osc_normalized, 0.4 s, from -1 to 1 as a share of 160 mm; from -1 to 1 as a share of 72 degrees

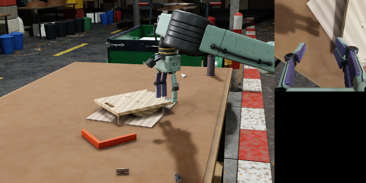R 636 -169 93, 0 -1 -100, 74 -68 1, 66. Base. Camera 382 1092 483, 27 -92 -28, -96 -27 -2

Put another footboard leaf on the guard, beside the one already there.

[-0.124, 0.545, 0.002, 0.000, 0.000, 0.000, -0.10, 0.000, 0.000, 0.000]
